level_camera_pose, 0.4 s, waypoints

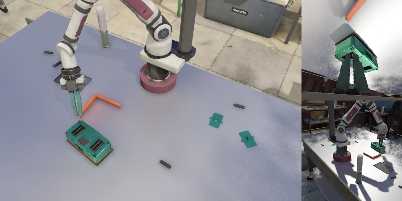R -284 837 637, 6 87 -49, 99 0 11, 6. Camera 936, -1 77 64, 100 1 0
R429709409506587451599500511006

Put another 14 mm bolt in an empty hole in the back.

R429715409506586449599500511004
